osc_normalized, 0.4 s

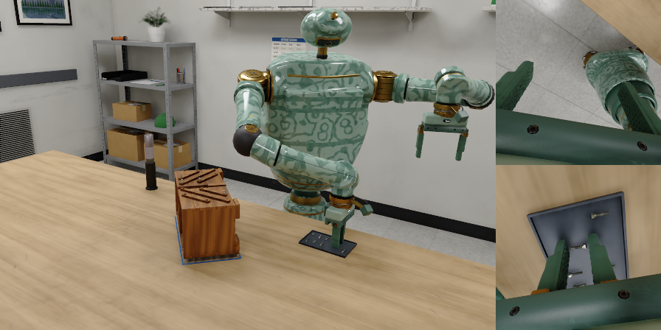R 471 -42 16, 0 0 -100, 73 -68 -1, 24. L 454 249 272, -1 0 -100, -34 -94 0, 100. Base. Camera 1535 -492 626, -94 15 -32, 16 99 2

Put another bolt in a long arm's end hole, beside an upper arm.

[0.016, -0.008, 0.083, 0.160, -0.005, 0.278, 0.57, 0.000, 0.000, 0.000, 0.000, 0.000, 0.000, -0.81, 0.000, 0.000, 0.000]
